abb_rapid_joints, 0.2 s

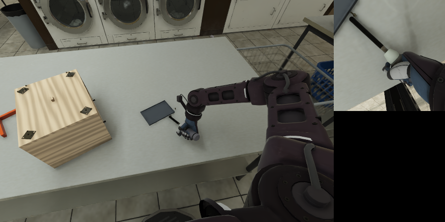R joints 73 59 -110 90 108 -59 106, 392 -222 36, -21 83 -52, -13 -55 -82, 0, tips 29 53 86, 16 30 59, 5 29 59, -8 25 55, -18 25 53. Torso joints 680. Base. Head -26 51. Camera 119 -36 635, 56 -27 -78, -44 -90 0
MoveAbsJ [72.8,59.2,-110.3,90.0,107.7,-58.9,106.3], vmax, fine, tool0;
g_MoveTo 0.0;
Set_thumb [29.5,53.3,86.2];
Set_index [16.2,29.9,58.9];
Set_middle [4.6,28.6,58.6];
Set_ring [-7.6,25.5,55.0];
Set_little [-18.1,24.8,53.3];
Set_torso [679.8];
Set_base [0.0,0.0,0.0];
Set_head [-25.8,51.4];

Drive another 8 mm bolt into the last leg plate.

MoveAbsJ [73.1,60.3,-110.6,92.2,106.6,-58.6,107.6], vmax, fine, tool0;
Set_thumb [28.4,55.6,85.2];
Set_index [16.7,38.9,45.8];
Set_middle [4.4,37.7,49.7];
Set_ring [-8.4,35.4,45.7];
Set_little [-17.6,33.6,39.3];
Set_base [0.0,0.1,0.0];
Set_head [-25.7,51.4];
